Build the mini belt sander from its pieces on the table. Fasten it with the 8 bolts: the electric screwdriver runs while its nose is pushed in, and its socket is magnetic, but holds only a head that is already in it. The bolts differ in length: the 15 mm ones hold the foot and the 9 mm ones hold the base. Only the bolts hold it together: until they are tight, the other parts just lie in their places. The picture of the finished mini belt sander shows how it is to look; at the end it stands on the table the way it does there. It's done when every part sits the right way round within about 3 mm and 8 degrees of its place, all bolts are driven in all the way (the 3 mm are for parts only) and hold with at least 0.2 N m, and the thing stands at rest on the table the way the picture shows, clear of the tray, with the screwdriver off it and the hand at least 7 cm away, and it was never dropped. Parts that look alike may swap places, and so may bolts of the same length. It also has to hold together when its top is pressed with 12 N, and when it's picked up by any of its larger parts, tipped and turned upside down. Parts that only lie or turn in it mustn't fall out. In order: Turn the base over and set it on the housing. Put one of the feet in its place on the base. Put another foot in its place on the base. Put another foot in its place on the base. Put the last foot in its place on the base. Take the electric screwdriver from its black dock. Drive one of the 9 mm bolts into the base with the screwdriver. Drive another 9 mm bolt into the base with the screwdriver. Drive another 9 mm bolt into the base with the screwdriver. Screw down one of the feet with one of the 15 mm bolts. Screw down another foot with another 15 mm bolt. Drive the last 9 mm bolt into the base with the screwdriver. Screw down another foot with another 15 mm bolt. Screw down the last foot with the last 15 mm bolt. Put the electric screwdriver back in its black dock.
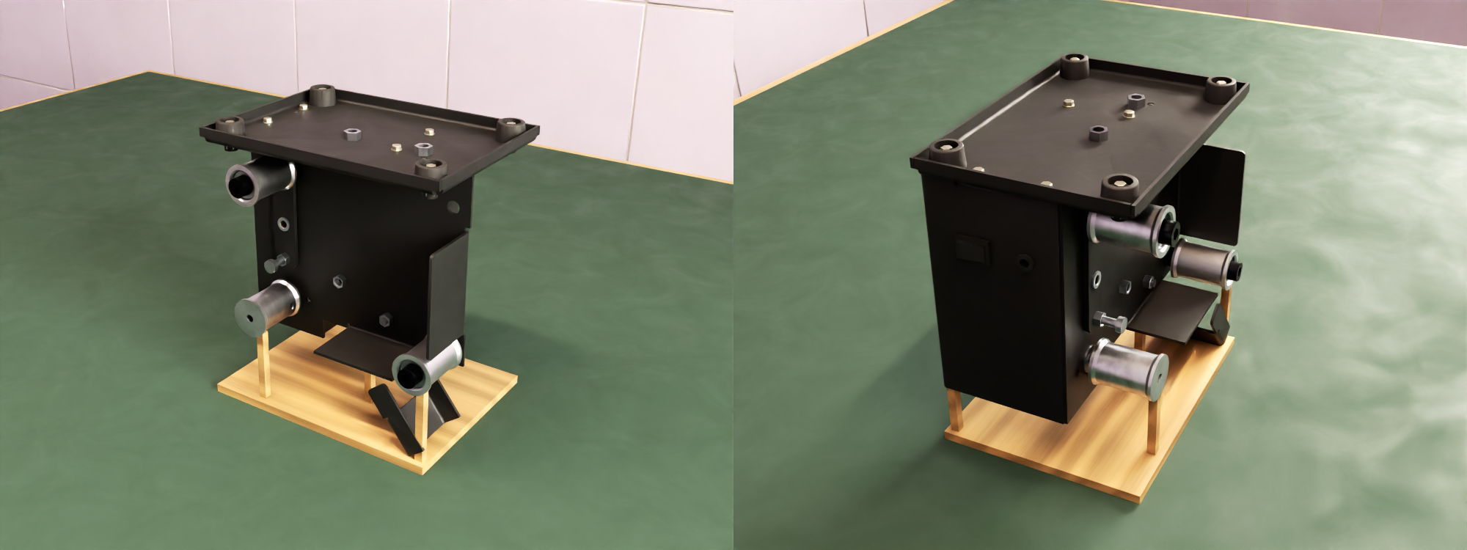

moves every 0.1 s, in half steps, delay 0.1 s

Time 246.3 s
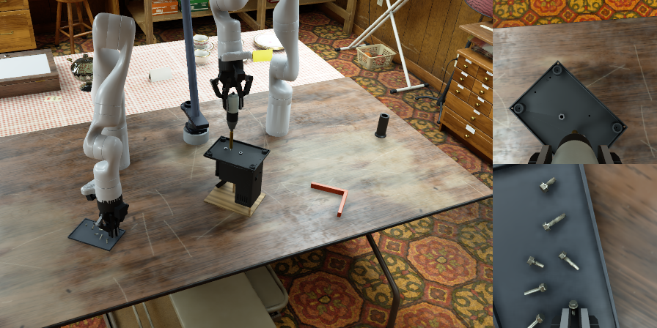C536 R408797563500600501557499582006e415646599 L496711618508596473406499467036e533627706

R500506500500498500495 L500516500
L500516500
L500518500
L499518502e493500501
R500504500
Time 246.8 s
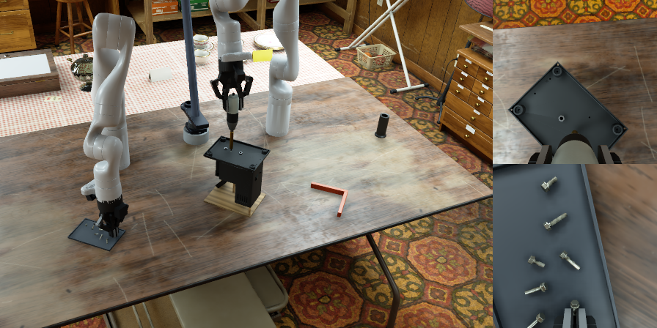C536 R408797563500600501557500582002e415646599 L496711618509596472406499467036e533627706

hold
hold
L500520500
hold
hold
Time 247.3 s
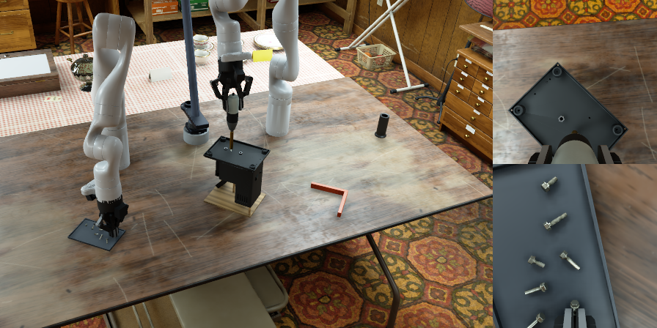C536 R408797563500600501557499582002e415646599 L495711618509595472405499467036e533626706

hold
hold
L502520501
hold
hold
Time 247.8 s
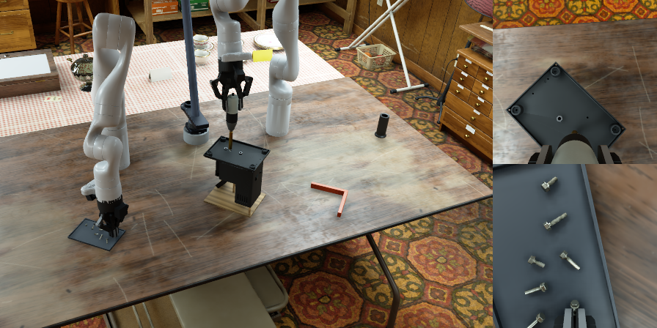C536 R408797563500600501557499582002e415646599 L495711618508596472406498467036e533626707

hold
hold
L502520504
hold
R500500500 L502498501501500498500
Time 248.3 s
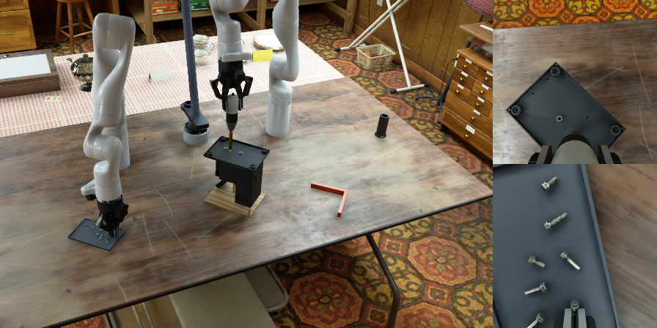C536 R408797563500600501557499582002e415646599 L495711618508596471406498467036e533626707

hold
hold
hold
L503504499500500500500
hold
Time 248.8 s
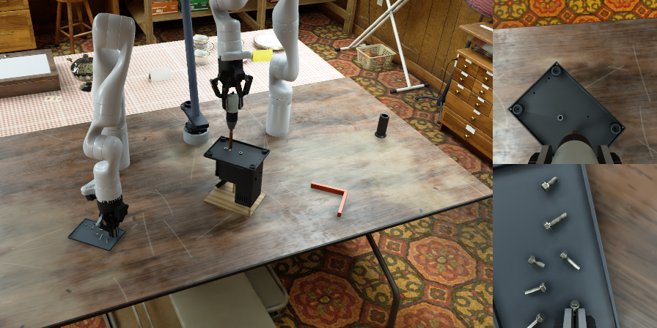C536 R408797563500600501557499582002e414646599 L495710618508596472406498467036e533627706

hold
L500504500
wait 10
L502504501501500498500
L502502501
L502498501
L503494502
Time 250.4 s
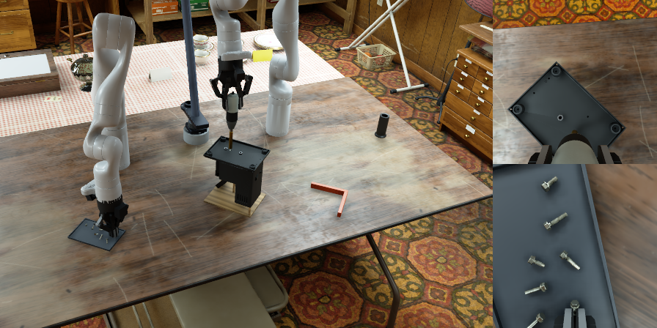C536 R408797563500600501557499582002e414646599 L495710618508596473406499467036e533627706

L502488501500502500500
L500484500
L500484500
L500490500
hold
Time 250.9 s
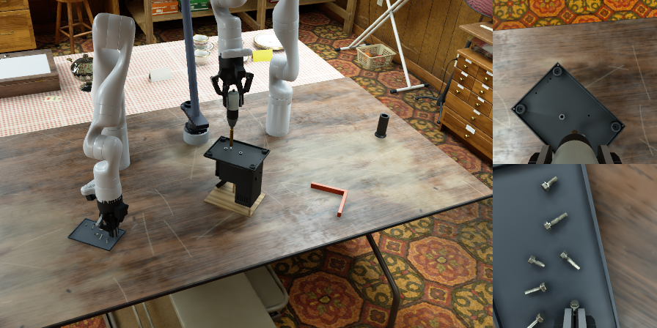C536 R408797563500600501557499582002e414646599 L496708618508596473405499468036e533626707

hold
hold
hold
hold
hold
hold
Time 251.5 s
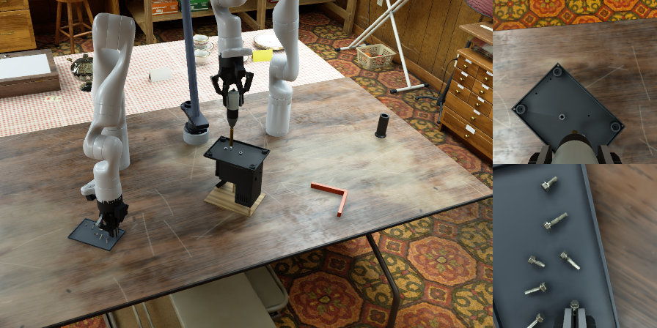C536 R408797563500600501557499582002e414646599 L496708618508596473405499468036e533626707

hold
hold
hold
hold
hold
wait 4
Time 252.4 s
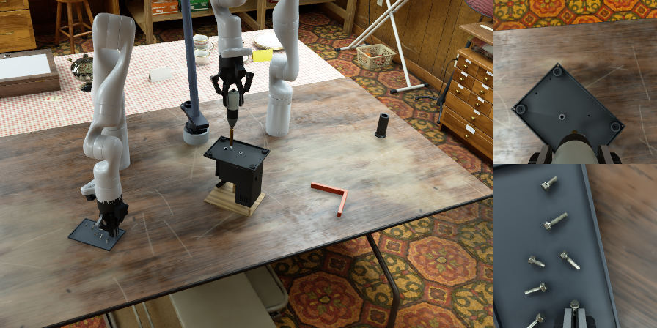C536 R408797563500600501557499582002e414646599 L496708618508596473405499468036e533626707

hold
hold
hold
hold
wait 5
L500502500
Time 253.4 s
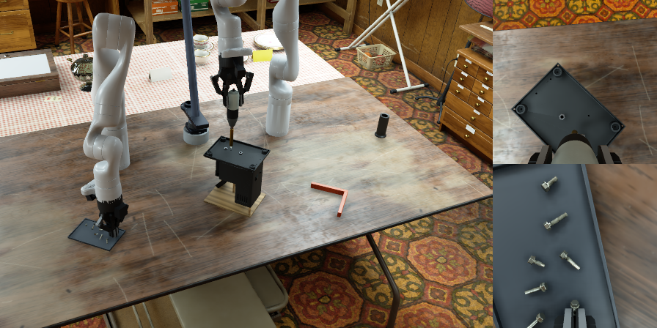C536 R408797563500600501557499582002e414646599 L496708618508596473405499468036e533626707

L500506500
L502510501
L500510500
L500506500
L500504500
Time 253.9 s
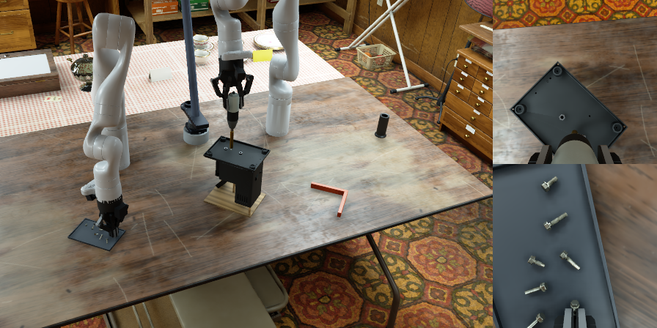C536 R408797563500600501557499582002e414646599 L496710618508596473405499468036e533626706

L500504500
L500504500
L500504500
L501506503
L501506503
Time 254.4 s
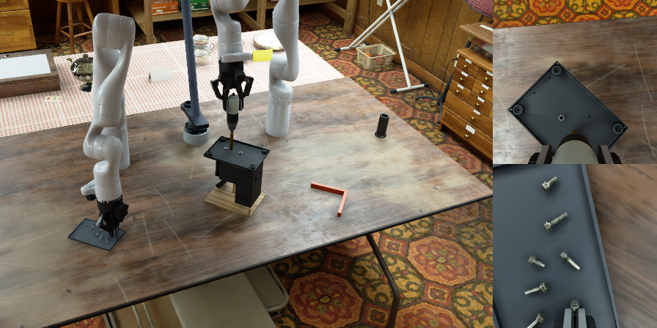C536 R408797563500600501557499582002e414646599 L496712618508596472405499468036e533626706

L501510503
L500512500
L500512500
L500512500
hold
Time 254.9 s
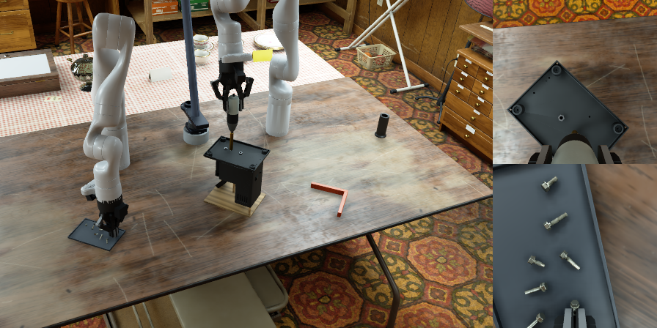C536 R408797563500600501557499582002e414646599 L496712618508596472405499468036e533626707

hold
hold
L500512500
hold
hold
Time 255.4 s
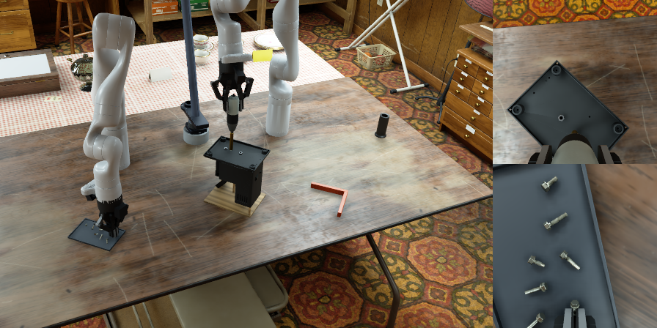C536 R408797563500600501557499582002e414646599 L496712618508596472405499468036e533626706

hold
hold
hold
hold
L500512500
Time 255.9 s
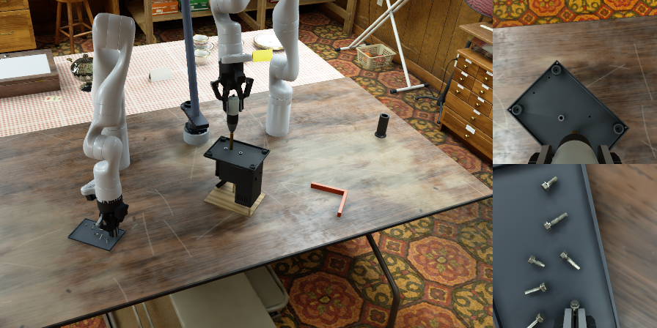C536 R408797563500600501557499582002e414646599 L496713618508596472405499468036e533626706

hold
hold
hold
hold
hold
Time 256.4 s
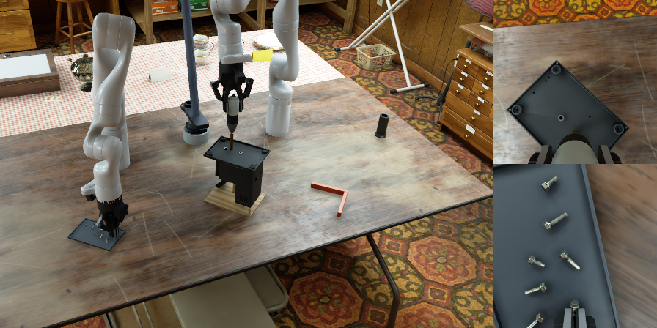C536 R408797563500600501557499582002e414646599 L496713618508596472405499468036e533627706

hold
L499512502
hold
hold
L500510500
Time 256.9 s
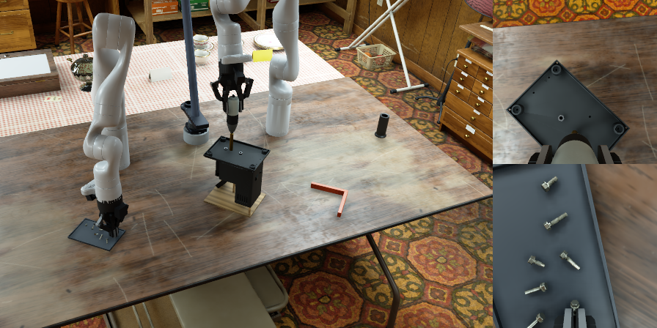C536 R408797563500600501557499582002e414646599 L496713618508596472405499468036e533626706

hold
hold
hold
L502510501
hold
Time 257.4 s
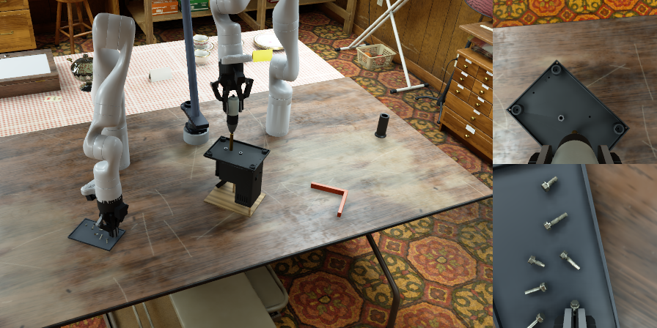C536 R408797563500600501557499582002e414646599 L496713618508596472405499468036e533627706

L500512500
L500512500
hold
hold
hold
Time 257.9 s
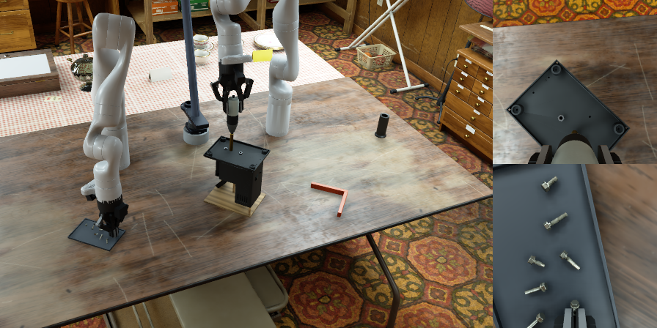C536 R408797563500600501557499582002e414646599 L496713618508596472405499468036e533627706

hold
hold
hold
hold
hold
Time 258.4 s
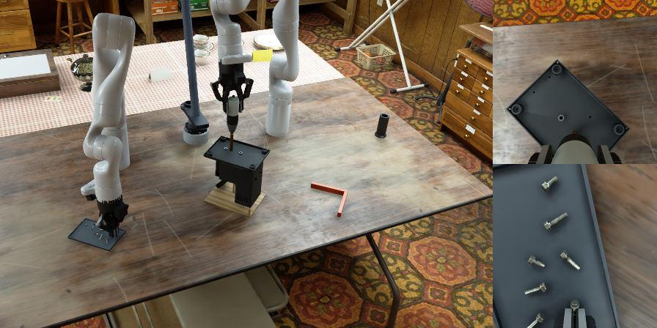C536 R408797563500600501557499582002e414646599 L496713618508596472405499468036e533627706

hold
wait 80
R500496500 L500506500
R502490501 L500502500
R503484502500496500500 L502496501
R507480504501492498500 L500488500
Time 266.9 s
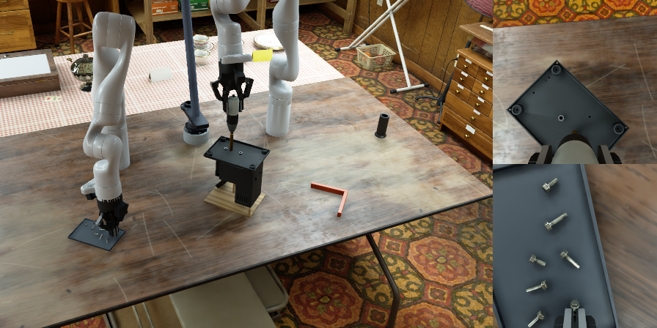C536 R409795563500600501556500583002e414645601 L496712618508596472405499468036e533626706

R510478506503486495500 L500476500501502498500
R516474509502478492500 L499458495501506498500
R519470511503472490500 L495444485500510500500
R524470514503466486500 L492440477500516500500
R531472515504458484500 L491436472500522500500
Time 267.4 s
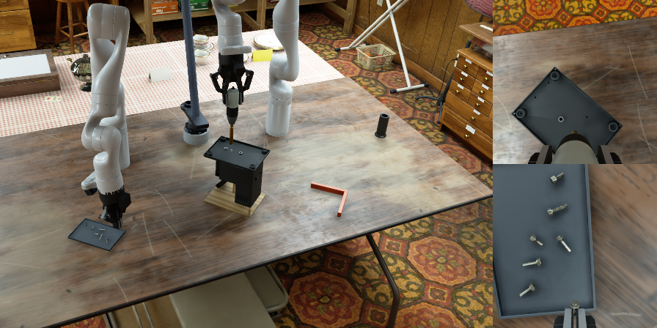C536 R413788566507600503537494593002e408641605 L495702616507596472403499475036e533627705

R531474518504454484500 L492438470500524500500
R532476516503454483500 L493442473500522500500
R531476518502454480500 L494454478500518500500
R533476519500454479500 L495468485499512502500
R531474518498454478500 L496482491499506502500
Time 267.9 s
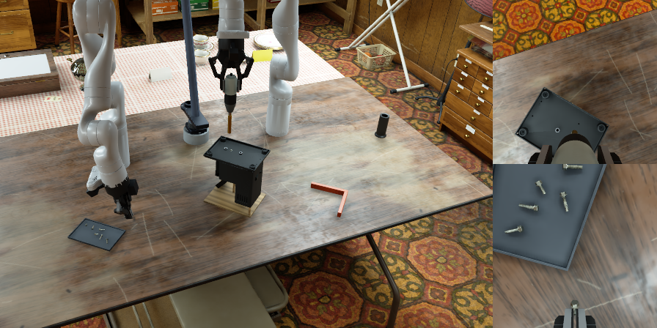C536 R422782571519598511494490599002e399638607 L493690610501596472400499493036e532628700

R531476518498456478500 L499492495
R531476518497456477500
R533476519497456477500
R533476519495456476500
R533476519493456475500
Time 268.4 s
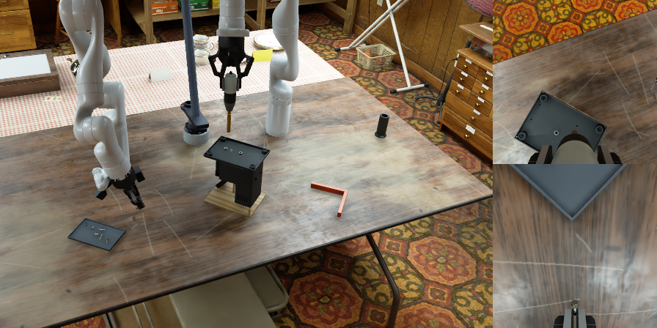C536 R430775576532593518454499589002e391638608 L493689609501596472400499494036e532628699

R532478521493458475500
R532476521492458474500e460506493
R532476521490458473500
R533474519488460472500
R535474520488460472500
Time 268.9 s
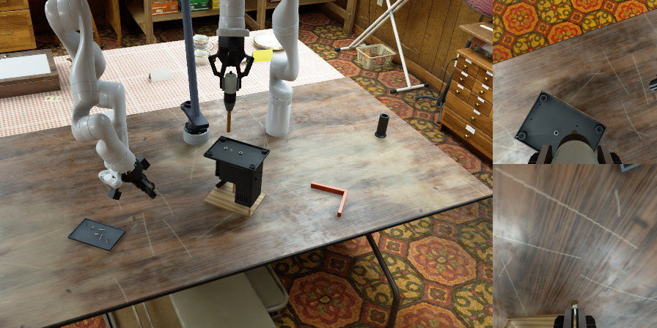C536 R438769582544587524426519564002e382639607 L493689609501596472400499494036e532628699

R533474519488460472500
R532476521486462471500
R530476520485464471500
R532476521485464471500
R532474521483464470500
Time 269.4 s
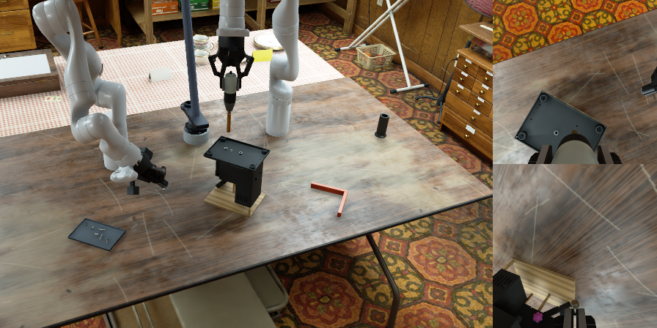C536 R447762587555578530417546532002e374641605 L493689609501596472400499494036e532628699

R532474521481464469500
R532474521481466469500
R533476519481466469500
R533476519479468468500
R531474518478468467500
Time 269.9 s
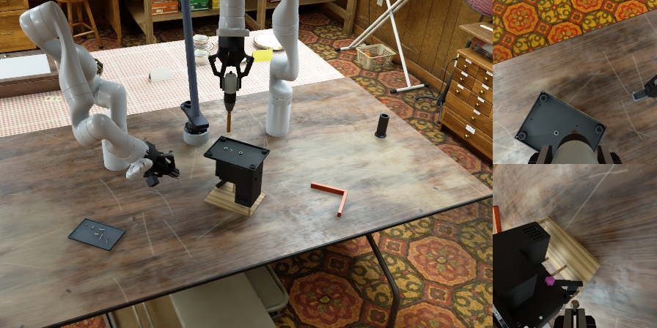C536 R455756592564568536429570496002e366645602 L493689609501596472400499494036e532628699

R530474520478470467500
R530474520476472466500e455534479
R532474521476474466500
R533474519476474466500
R533474519476474466500
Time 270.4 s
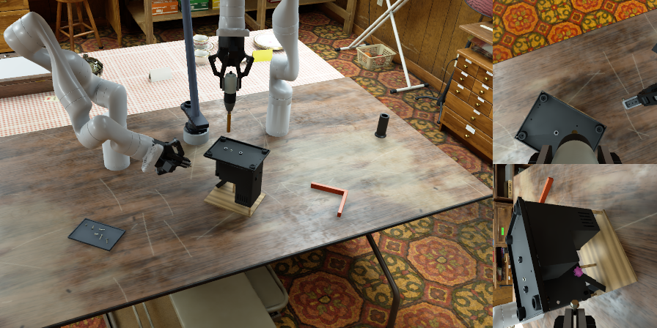C536 R464749597573555541458583463002e356653597 L493689609501596472400499494036e532628699

R531476518476476466500
R531474522474478465500
R531474522474480465500
R533476519472482464500
R533480519472482464500
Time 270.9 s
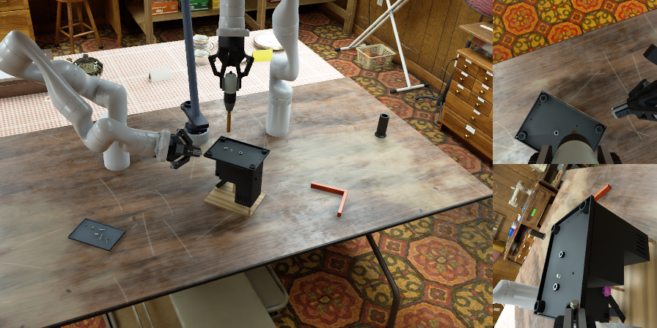C536 R472742602579542544493578438002e347665589 L493689609501596472400499494036e532628699

R533484519473482462500
R531488518473484462500
R531490518474486465500
R533492519477490468500
R535496520481490473500
